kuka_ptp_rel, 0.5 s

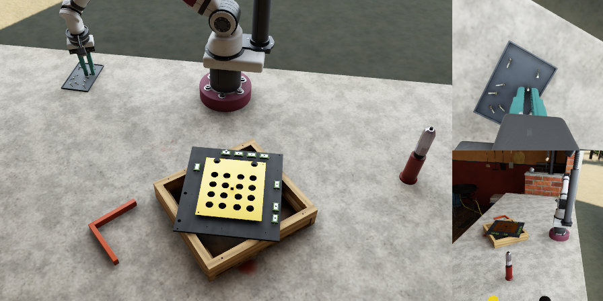R joints 91 53 84 -21 48 61, -30 -479 21, -9 -3 -100, -37 93 0, 11. Camera 1135 169 966, -67 -10 -73, -15 99 0

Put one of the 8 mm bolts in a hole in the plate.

PTP_REL {A1 -0.02, A2 0.39, A3 -0.21, A4 -0.01, A5 -0.10, A6 0.47}
GRIP(21.0)
